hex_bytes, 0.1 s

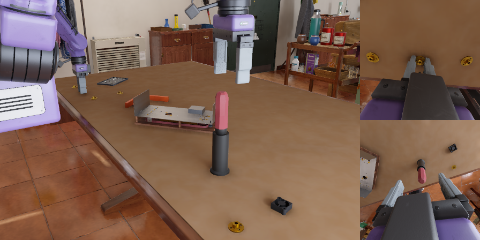R 109 153 705, 0 100 0, 33 0 -94, 94. L -455 381 1434, 0 100 0, 47 0 -88, 24. Base. Camera 1155, -1 35 94, 100 2 0

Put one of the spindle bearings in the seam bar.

800800800800800800000800800800800800800FF2800800800
